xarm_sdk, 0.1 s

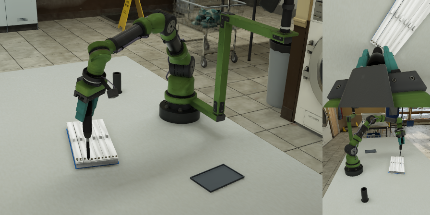R 490 209 948, 14 -25 -96, -86 -50 1, 36. Camera 950 1445 1538, -47 -79 -40, -87 50 3
arm.set_servo_cartesian([489.7, 209.0, 948.1, 179.6, -16.9, -59.6])
arm.set_gripper_position(328)

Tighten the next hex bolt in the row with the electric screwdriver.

arm.set_servo_cartesian([489.6, 209.0, 948.8, 179.5, -17.0, -59.6])
arm.set_gripper_position(0)
